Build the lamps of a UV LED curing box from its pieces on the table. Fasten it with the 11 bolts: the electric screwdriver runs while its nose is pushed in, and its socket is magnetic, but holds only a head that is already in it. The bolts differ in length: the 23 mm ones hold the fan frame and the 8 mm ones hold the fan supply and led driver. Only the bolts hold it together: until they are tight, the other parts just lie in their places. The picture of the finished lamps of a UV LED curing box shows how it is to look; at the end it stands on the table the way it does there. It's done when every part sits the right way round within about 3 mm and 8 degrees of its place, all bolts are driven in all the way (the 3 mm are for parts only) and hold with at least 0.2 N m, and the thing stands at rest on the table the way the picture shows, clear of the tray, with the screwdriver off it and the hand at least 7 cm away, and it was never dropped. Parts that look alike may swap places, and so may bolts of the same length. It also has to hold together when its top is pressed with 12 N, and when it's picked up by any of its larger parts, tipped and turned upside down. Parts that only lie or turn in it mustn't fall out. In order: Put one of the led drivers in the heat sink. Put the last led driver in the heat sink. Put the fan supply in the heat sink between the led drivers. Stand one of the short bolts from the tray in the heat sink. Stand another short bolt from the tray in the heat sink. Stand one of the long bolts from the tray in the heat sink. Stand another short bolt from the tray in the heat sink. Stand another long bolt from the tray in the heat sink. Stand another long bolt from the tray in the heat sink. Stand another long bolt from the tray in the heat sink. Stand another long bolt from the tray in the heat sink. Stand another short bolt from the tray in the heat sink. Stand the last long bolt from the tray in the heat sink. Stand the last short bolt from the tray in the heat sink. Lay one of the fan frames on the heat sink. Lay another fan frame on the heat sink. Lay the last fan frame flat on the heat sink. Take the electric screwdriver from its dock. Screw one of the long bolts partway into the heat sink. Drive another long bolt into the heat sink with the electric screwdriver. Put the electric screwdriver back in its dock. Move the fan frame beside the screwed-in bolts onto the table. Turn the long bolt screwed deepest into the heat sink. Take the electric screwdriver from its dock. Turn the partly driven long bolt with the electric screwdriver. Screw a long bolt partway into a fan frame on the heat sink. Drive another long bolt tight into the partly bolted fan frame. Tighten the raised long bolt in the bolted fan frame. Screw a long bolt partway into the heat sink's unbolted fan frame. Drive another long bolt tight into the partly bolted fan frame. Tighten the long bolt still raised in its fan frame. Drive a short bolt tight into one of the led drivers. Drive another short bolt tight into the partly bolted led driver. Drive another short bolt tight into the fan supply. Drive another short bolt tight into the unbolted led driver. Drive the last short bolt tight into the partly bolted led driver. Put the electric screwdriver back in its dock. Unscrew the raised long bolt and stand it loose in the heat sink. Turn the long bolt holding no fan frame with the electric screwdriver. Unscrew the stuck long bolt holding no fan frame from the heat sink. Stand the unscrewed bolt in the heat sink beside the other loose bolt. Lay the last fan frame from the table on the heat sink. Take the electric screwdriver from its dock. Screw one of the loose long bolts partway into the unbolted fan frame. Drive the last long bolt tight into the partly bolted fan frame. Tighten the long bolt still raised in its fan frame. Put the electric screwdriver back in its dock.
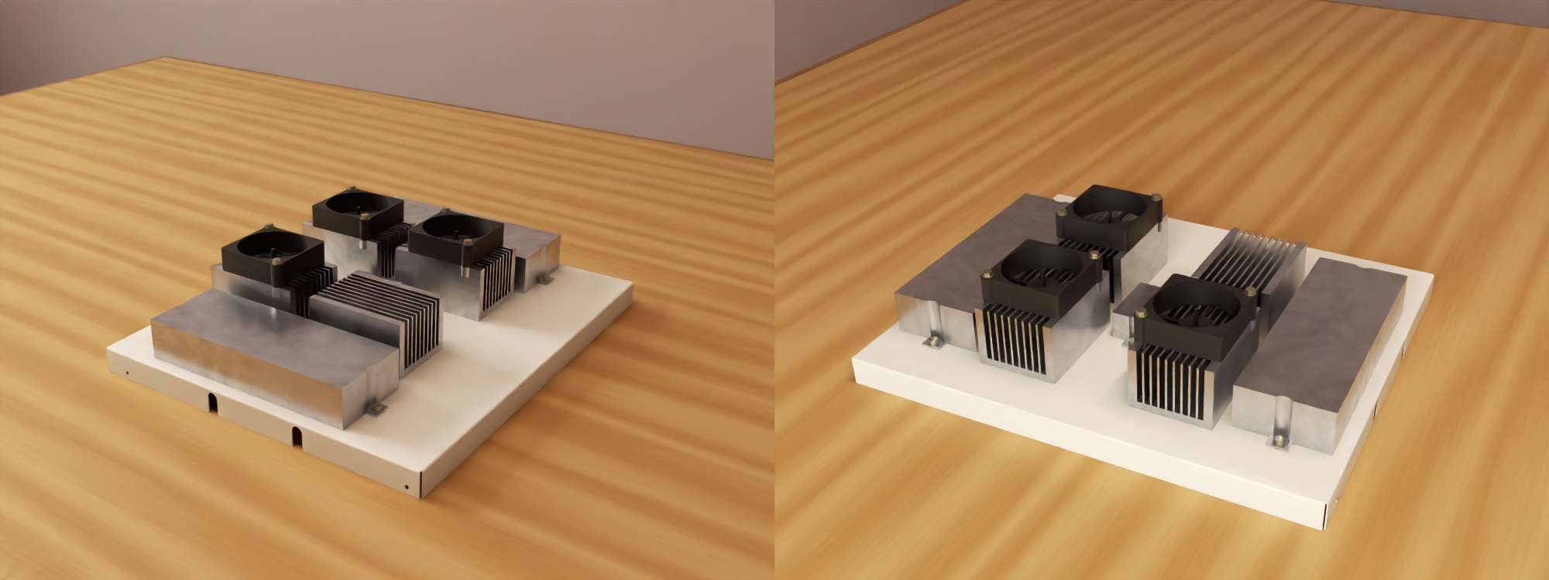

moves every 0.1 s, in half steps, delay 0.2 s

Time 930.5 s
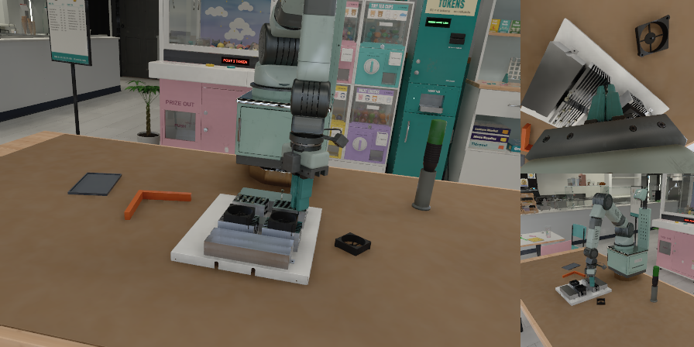C519 R526588456501600500562500421006e526453484

hold
hold
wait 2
R499502503500500500508
hold
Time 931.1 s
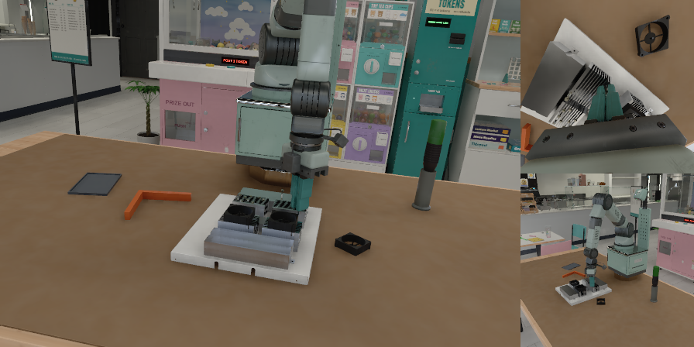C519 R526588456501600500562500421006e526453484

hold
hold
hold
R499492498
R499484498
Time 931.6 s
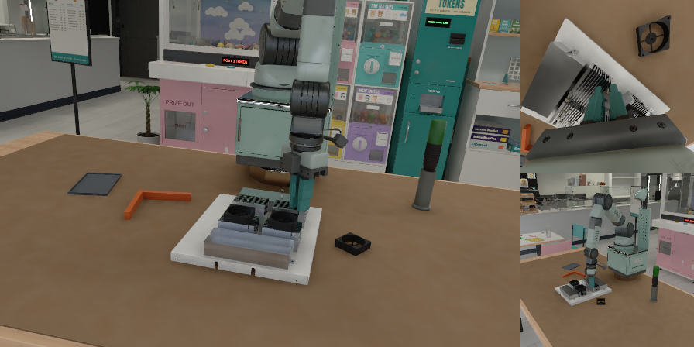C519 R526588457501600500562500421014e526453484

R500480500
R503478501
R504468499
R512458499500496500500
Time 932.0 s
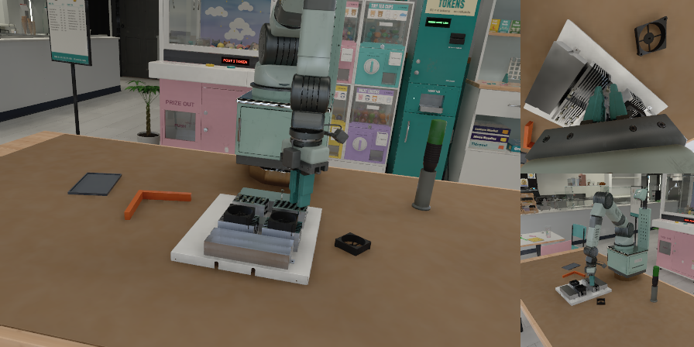C519 R526585457501600500562500421014e526450486

R536446502500488500500
R564442505500478500540
R589442510501470502540
R599444514501464502536
